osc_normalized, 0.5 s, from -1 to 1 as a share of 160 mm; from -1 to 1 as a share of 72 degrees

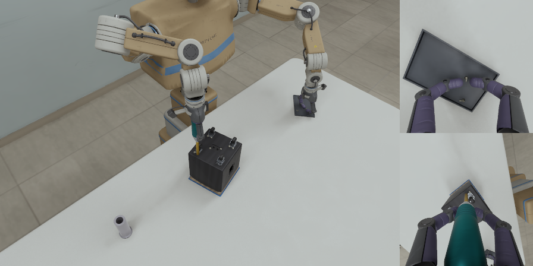R 387 -309 292, 1 2 -100, -90 43 0, 25, tips 0 -22 146, 0 20 146. L 450 351 2, 4 12 -99, 95 -31 0, 11, tips 0 14 130, 0 -13 130. Base. Camera 875 -719 1038, -49 43 -76, 67 74 -2

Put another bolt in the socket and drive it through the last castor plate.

[-0.001, 0.000, -0.006, 0.000, 0.000, 0.000, 0.83, 0.000, 0.000, 0.000, 0.000, 0.000, 0.000, -0.004, 0.002, -0.005, 0.000, 0.000, 0.000, 1.00, 0.000, -0.046, -0.001, 0.000, 0.042, 0.000, 0.000, 0.000, 0.000]
